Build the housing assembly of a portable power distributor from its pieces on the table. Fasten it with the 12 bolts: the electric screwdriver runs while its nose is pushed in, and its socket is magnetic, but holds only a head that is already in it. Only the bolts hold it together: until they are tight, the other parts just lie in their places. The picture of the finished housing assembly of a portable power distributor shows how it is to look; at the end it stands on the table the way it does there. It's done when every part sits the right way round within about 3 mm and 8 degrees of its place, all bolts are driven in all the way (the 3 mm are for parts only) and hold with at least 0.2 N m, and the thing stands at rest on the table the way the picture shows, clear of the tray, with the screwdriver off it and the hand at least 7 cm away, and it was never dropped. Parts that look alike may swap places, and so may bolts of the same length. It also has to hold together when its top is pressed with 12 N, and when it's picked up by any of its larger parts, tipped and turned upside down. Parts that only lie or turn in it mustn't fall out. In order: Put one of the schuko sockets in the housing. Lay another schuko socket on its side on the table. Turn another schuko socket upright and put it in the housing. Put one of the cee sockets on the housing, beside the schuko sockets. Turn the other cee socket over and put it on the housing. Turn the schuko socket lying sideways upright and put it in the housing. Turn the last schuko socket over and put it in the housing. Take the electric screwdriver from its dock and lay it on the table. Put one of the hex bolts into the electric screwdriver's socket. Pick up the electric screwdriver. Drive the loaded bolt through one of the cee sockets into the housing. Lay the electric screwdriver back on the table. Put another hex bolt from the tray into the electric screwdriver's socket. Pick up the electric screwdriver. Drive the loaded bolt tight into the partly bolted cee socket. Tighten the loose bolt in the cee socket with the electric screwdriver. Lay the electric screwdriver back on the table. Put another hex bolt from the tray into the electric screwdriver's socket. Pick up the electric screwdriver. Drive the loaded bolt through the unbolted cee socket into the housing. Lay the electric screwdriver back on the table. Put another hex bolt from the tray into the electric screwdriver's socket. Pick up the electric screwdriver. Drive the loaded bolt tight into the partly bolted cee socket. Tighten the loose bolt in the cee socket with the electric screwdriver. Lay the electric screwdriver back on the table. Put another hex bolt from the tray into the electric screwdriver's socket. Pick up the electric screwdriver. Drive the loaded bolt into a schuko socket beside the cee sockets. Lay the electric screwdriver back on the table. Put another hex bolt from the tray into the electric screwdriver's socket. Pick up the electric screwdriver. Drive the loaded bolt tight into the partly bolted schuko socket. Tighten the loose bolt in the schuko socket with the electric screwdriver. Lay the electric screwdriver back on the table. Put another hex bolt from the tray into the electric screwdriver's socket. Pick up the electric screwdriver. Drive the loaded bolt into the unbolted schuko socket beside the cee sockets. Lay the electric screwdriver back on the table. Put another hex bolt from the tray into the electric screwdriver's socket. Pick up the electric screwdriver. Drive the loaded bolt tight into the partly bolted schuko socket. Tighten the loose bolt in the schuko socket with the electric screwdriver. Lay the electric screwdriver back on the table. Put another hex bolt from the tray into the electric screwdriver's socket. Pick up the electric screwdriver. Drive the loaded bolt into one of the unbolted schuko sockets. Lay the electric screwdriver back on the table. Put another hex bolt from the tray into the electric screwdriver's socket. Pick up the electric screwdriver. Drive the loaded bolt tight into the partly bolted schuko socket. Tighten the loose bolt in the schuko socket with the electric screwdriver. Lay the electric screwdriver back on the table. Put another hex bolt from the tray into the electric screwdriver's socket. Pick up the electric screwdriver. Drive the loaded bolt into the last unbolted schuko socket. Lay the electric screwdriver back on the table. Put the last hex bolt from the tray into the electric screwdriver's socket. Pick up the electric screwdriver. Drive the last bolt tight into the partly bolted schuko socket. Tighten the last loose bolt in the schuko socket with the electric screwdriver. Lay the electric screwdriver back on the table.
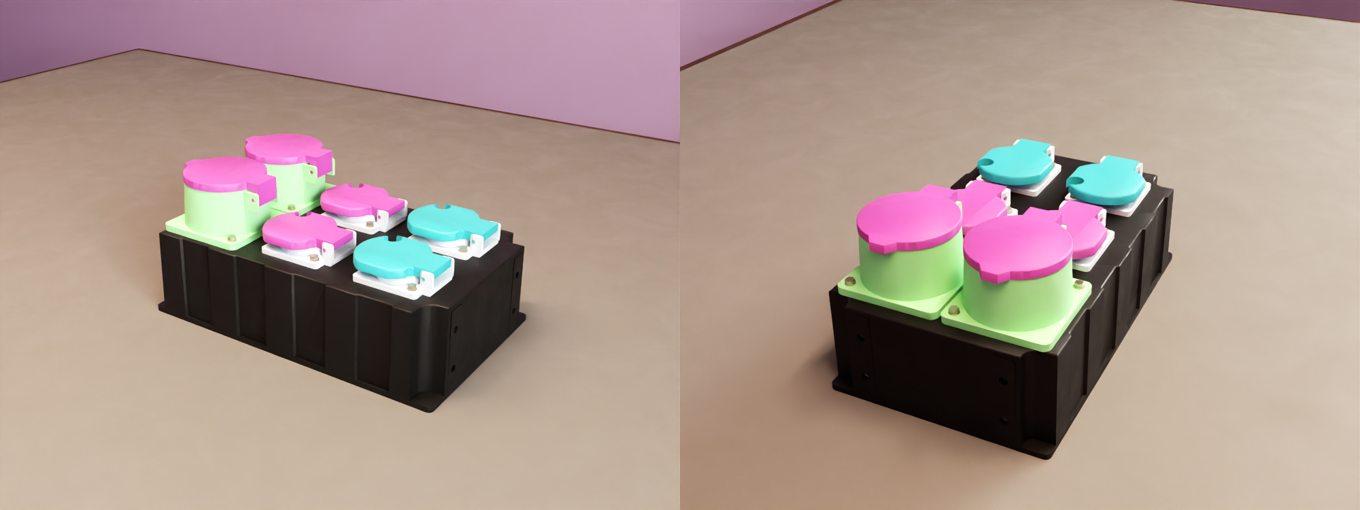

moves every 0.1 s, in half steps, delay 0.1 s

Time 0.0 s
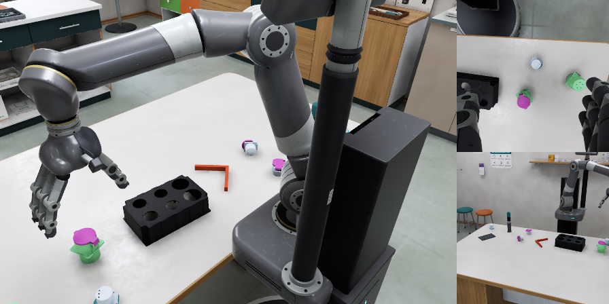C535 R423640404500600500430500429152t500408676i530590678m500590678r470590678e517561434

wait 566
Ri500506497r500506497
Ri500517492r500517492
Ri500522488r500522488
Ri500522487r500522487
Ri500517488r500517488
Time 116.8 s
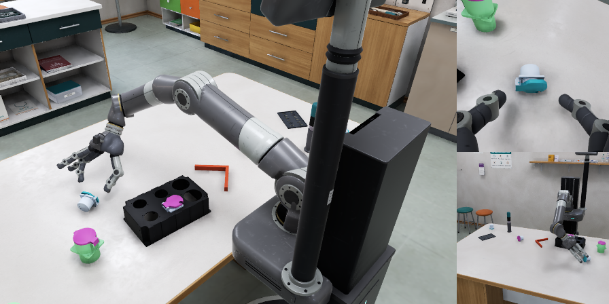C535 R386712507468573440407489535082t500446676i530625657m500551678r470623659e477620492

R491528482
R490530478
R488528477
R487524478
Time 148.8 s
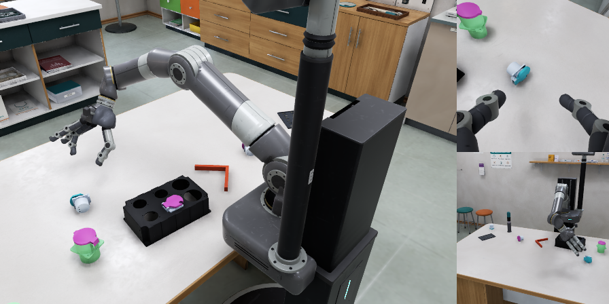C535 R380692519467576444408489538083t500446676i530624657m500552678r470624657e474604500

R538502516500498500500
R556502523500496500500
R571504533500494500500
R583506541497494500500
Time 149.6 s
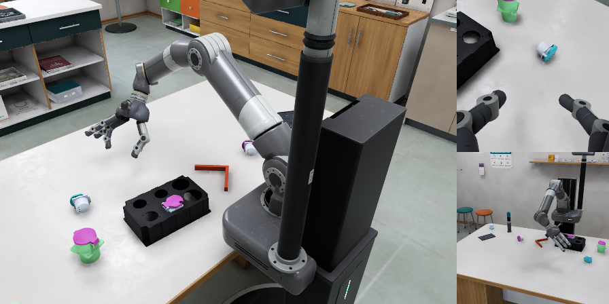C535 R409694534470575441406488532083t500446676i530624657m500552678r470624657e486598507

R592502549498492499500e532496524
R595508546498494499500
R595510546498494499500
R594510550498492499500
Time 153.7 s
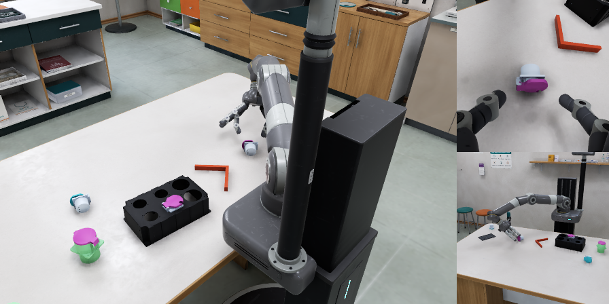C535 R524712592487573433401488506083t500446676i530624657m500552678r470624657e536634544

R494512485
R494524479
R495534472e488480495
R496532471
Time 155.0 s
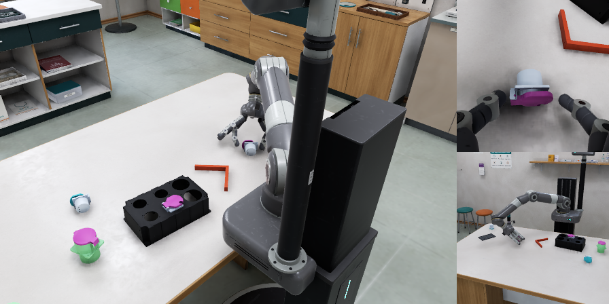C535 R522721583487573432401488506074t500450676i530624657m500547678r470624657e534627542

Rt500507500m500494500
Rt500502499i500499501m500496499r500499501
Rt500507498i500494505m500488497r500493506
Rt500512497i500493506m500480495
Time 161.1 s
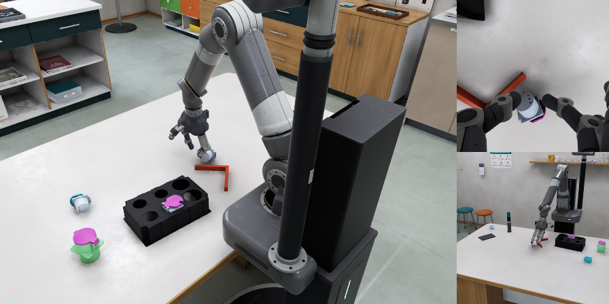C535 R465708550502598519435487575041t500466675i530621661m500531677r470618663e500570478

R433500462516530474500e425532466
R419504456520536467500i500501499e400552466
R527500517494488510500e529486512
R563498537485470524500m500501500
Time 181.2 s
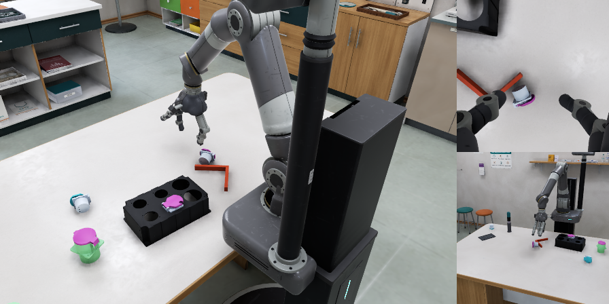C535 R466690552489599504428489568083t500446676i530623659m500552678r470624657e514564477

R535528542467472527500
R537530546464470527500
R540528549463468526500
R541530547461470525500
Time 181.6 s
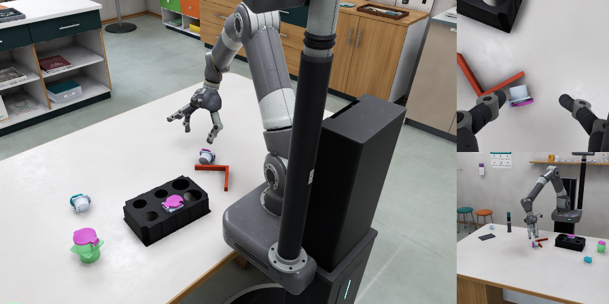C535 R474696562472592472415490551083t500446676i530623659m500552678r470624657e518577504

R537534544462472520500
R532538540466474516500
R523544532473480511500
R516546524479486509500
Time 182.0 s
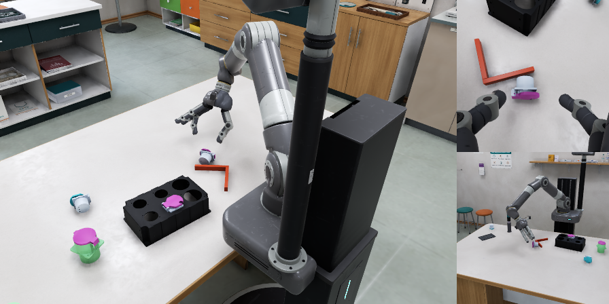C535 R481704570470578445407489536083t500446676i530623659m500552678r470624657e522598527

R510542513
R505536504496498502500
R501524498
R500516500
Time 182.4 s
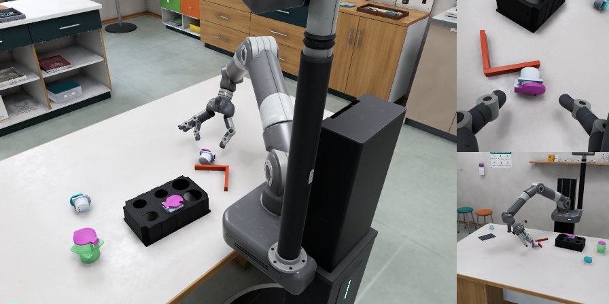C535 R483711572470574440406489533083t500446676i530623659m500552678r470624657e523607532

R500506500
hold
R500500500
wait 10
R500506497
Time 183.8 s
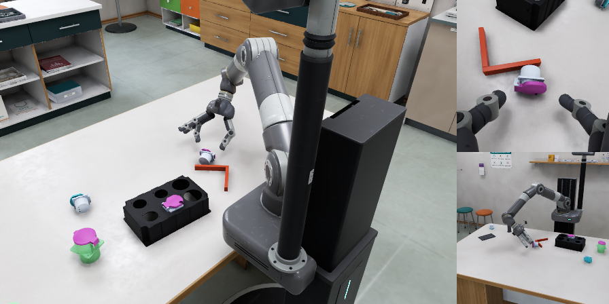C535 R483712572470574440406489534083t500446676i530623659m500552678r470624657e523608533

R498512493497500500500
R494522485
R490530478497500500500
R486532476
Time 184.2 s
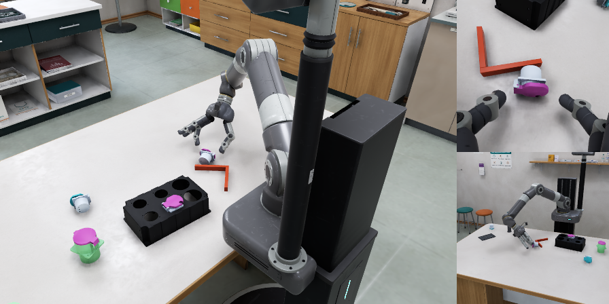C535 R482716570470573439406489534083t500446676i530623659m500552678r470624657e523609533

R488530480
R492520485
R493510489
R497504495
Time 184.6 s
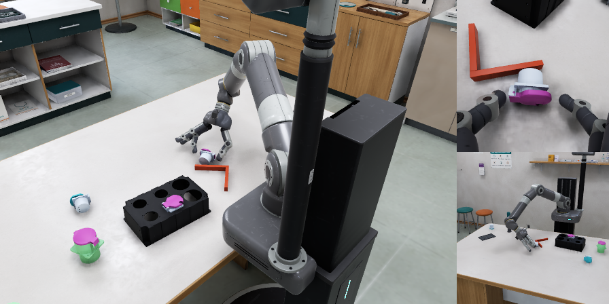C535 R479721566470573438406490534083t500446676i530623659m500552678r470624657e521610534

hold
hold
Rt500507500i500502498m500493500
Rt500512500m500488500
Rt500512500m500488500
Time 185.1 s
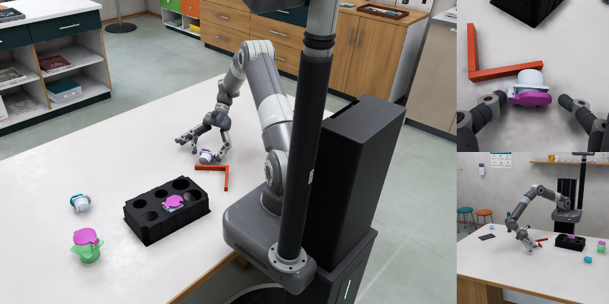C535 R479722565470573438406489534072t500451676i530622659m500546678r470624657e521610533

Rt500512500m500489500
Rt500502500i500502498m500496500r500499501
Rt500505499i500499500m500489498r500495505
Rt500510498i500496504m500481496r500493506
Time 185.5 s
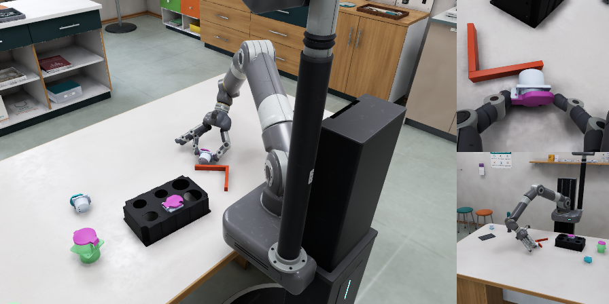C535 R479722565470573438406489534061t500456676i530620661m500541678r470623658e521610533

Rt500512497i500493505m500480495r500492506
Rt500516497i500493505m500478495r500492506
Ri500492506r500492506
Ri500492505r500492505
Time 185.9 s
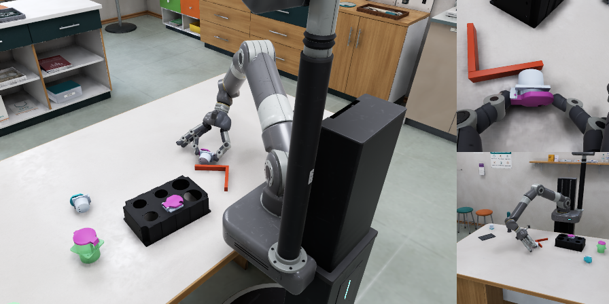C535 R479722565470573438406489534059t500457676i530613667m500539678r470614665e521610533

Ri500493505r500492505
Ri500497502r500492505
Ri500497502r500492505
Ri500501499r500492504
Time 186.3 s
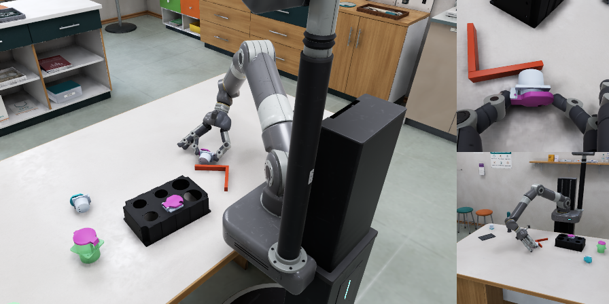C535 R479722565470573438406489534059t500457676i530606671m500539678r470605672e521610533

hold
Rr500496502
Rr500496502
hold
hold
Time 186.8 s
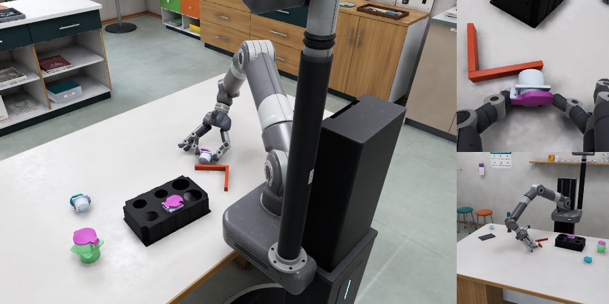C535 R479722565470573438406489534059t500457676i530603674m500539678r470597676e521610533

Rr500499500
hold
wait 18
R500492500
R497480500501500498500
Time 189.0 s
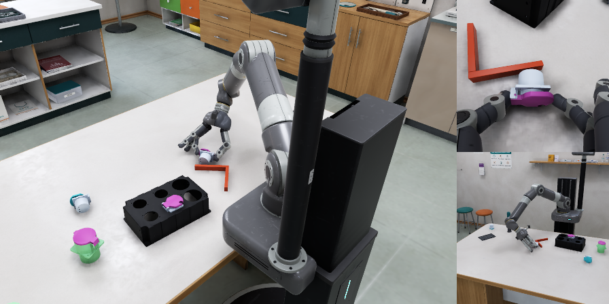C535 R479722565470573438406489534059t500457676i530603674m500539678r470594676e521610533

R491470492505502497500
R484466484512506495500
R472464474521512491500
R457464467530518486500
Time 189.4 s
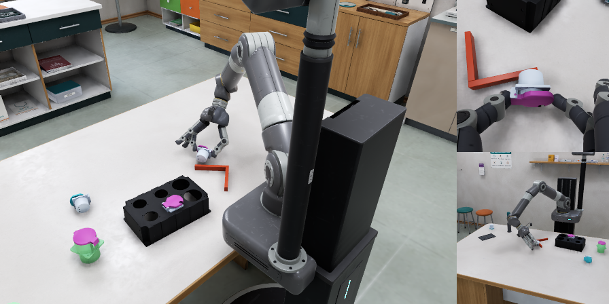C535 R477715563470578445407490536059t500457676i530603674m500539678r470594676e520603529

R444470458535520480500
R435478453541522477500
R433484452541522477500
R437486450536522476500e464444402
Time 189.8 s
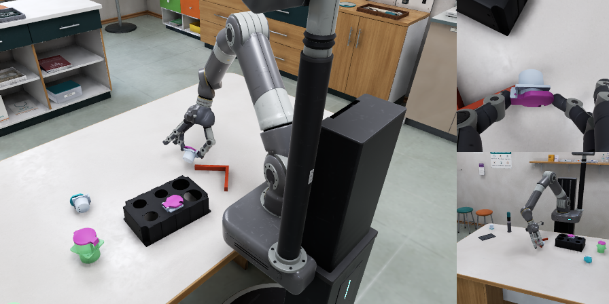C535 R464710555476593473413492549059t500457676i530603674m500539678r470594676e512583509

R442490451533520476500e470460417
R444496455532518474500e462476427
R445500459531518476500e450490435
R442504460529518475500e439502439
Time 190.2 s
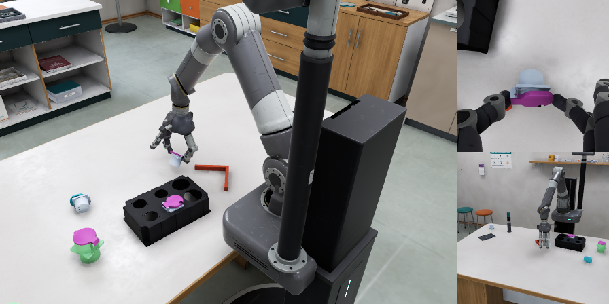C535 R450709544494600502422494562059t500457676i530603674m500539678r470594676e501573487

R442506460529518472500e430514444
R439510457530520468500e419530448
R437510457531522463500e406546447
R434512458532524462500
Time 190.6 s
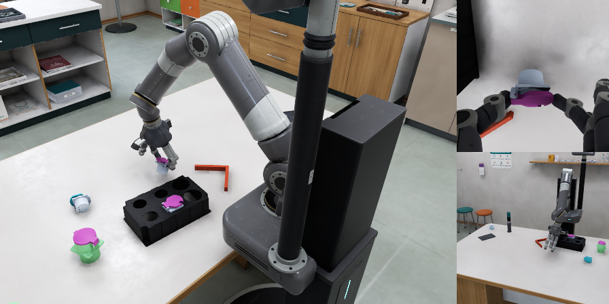C535 R440711536514597519430496571059t500457676i530603674m500539678r470594676e490576478

R435516456531524460500
R439518457528522461500
R447516464524518465500
R459512471517514473500
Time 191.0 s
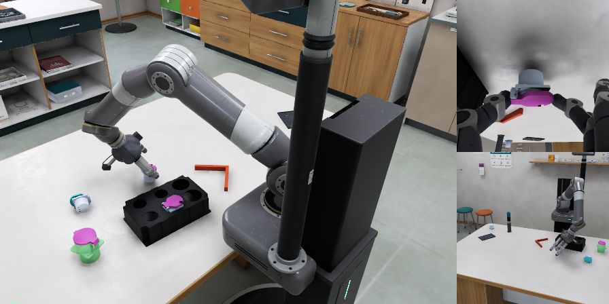C535 R427713527544583533443498582059t500457676i530603674m500539678r470594676e467593466

R474508481511510481500
R485504490
R494502498501502496500
R500500500501500498500
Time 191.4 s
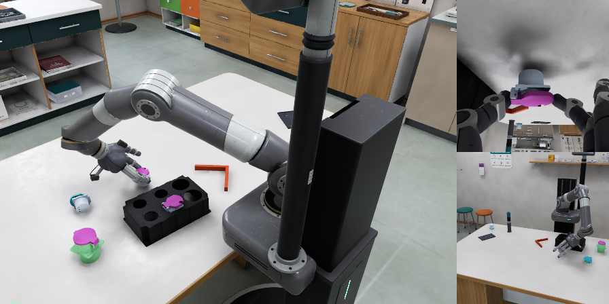C535 R422715523555575535448498585059t500457676i530603674m500539678r470594676e457607461

hold
hold
hold
hold
hold
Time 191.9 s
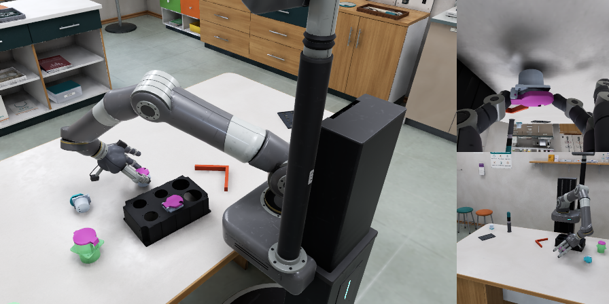C535 R422715523556575536448498585059t500457676i530603674m500539678r470594676e456607461

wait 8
R501504498503502503500
R504510495506502508500
R504510495506502508500
R504508498
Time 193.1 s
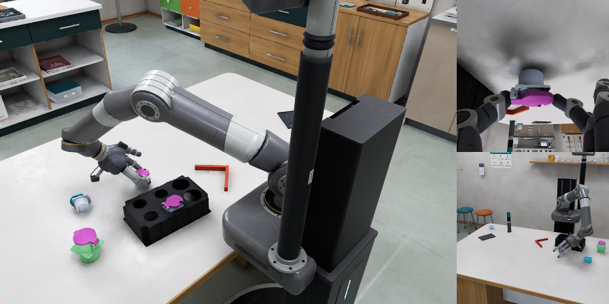C535 R422716523554576537448495586059t500457676i530603674m500539678r470594676e456607460

hold
R500502500
hold
hold
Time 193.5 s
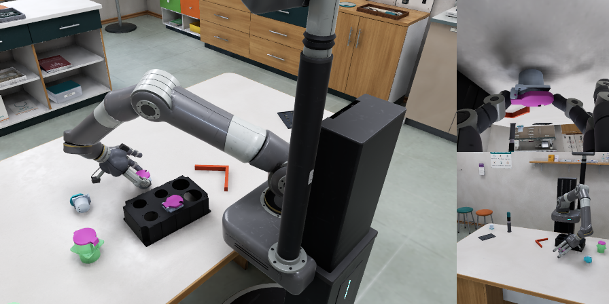C535 R422717523553576538449493586059t500457676i530603674m500539678r470594676e457606460

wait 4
Rt500510498i500503498m500486497
Rt500502500i500501499m500497500
Rt500499500i500501500m500501500
Rt500497500m500502500
Rt500496500m500503500
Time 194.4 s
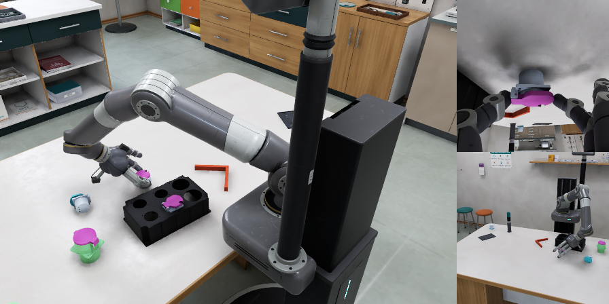C535 R422717523553576538449493586062t500456676i530601674m500541678r470594676e457606460

Rt500495500i500504498m500505500r500504498
Rt500492500i500512492m500509500r500516492
Ri500515489m500507500r500520489
Ri500511492r500519488
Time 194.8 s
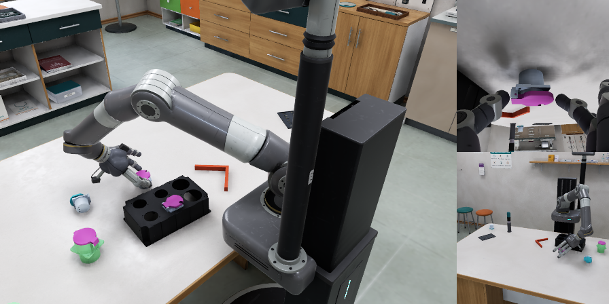C535 R422717523553576538449493586075t500450676i530609670m500548678r470604672e457606460

Rt500498500i500507495r500514490
R498496499i500505496r500510492
R491482495i500505495r500506494
R482470490i500507494r500503497
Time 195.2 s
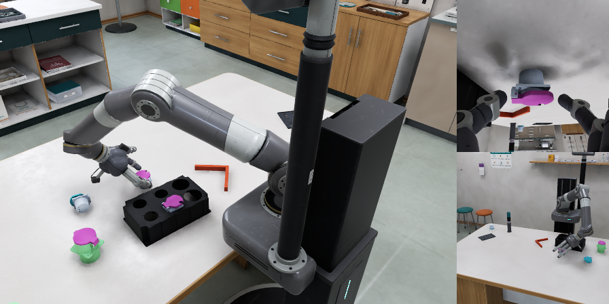C535 R421715522553576538449493586080t500447676i530618663m500550678r470621660e457606459

R477466486i500506494r500504496
R482472487
R491484492
hold
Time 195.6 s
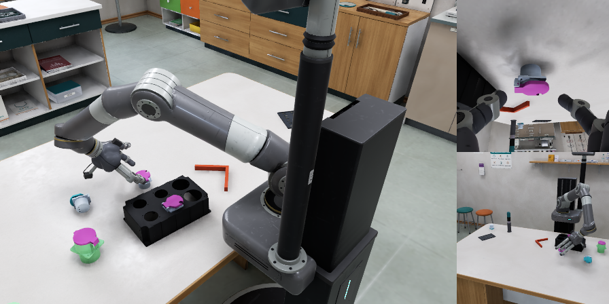C535 R418710520553576538449493586080t500447676i530621661m500550678r470621660e457605458

Ri500503497
Ri500503497
Ri500503497
Ri500503497
Ri500503497
hold
Ri500505496
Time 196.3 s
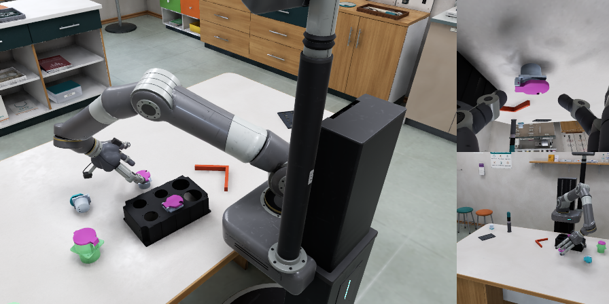C535 R418710520553576538449493586080t500447676i530616664m500550678r470621660e457605458

hold
hold
Ri500505496
Ri500505496
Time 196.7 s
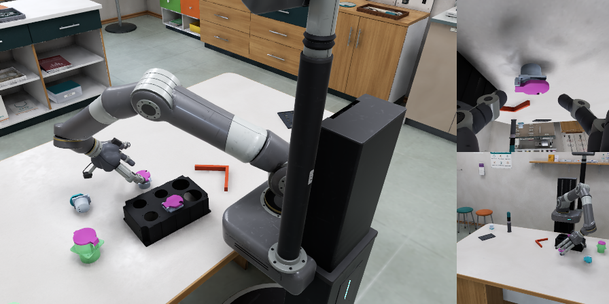C535 R418710520553576538449493586080t500447676i530620661m500550678r470621660e457605458

hold
hold
Ri500502498
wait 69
R500498500500498500500t500501500i500502498m500498500r500504497
R500492500499496502500t500506500i500500499m500492500r500502498
R503484500495490506500t500511499i500497503m500484498r500498502
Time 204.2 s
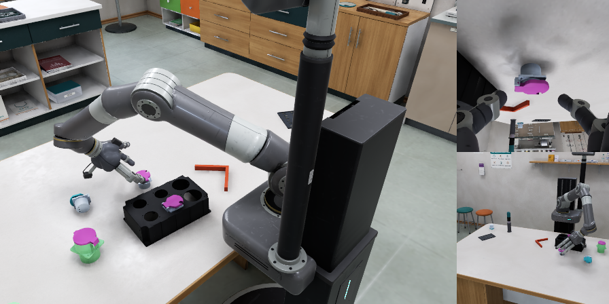C535 R418709520552576538448493585076t500448676i530622660m500548678r470623659e458604458

R506480502490480512500t500501500i500504496m500500499r500502498
R509480508483472517500i500505496m500505500
R511484509476462522500m500508501
R509488511469454524500i500502498
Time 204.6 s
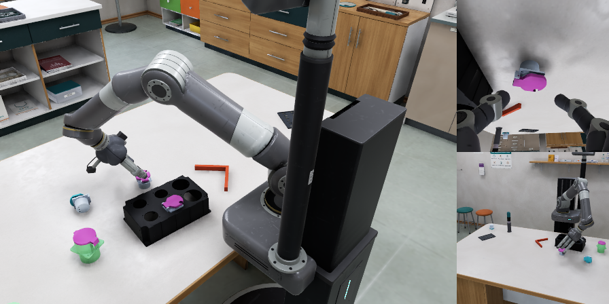C535 R419706521534586538431496573073t500451676i530624658m500547678r470624657e469590460

R512490510467452524500
R513490513464452522500
R511492512462450518500
R510494513464454515500
